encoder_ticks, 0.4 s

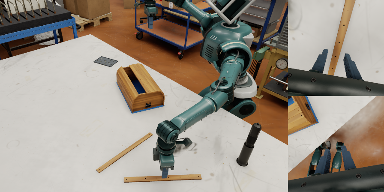R joints 117 40 -92 85 -62 103 34, 468 -182 1041, -4 16 -99, 26 -95 -17, 27. L joints 99 71 -114 33 -75 84 147, 388 719 812, 0 0 -100, -10 99 0, 40. Torso joints 259. Base. Camera 451 1278 1586, 3 -80 -60, -100 -4 1
3384,2503,1005,3015,1344,3215,2437,27,3175,2854,752,2423,1190,3008,3716,40,259,0,0,2048

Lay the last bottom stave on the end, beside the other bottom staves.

3384,2504,1005,3015,1343,3215,2439,27,3091,2829,765,2367,1243,2968,3681,40,259,0,0,2048
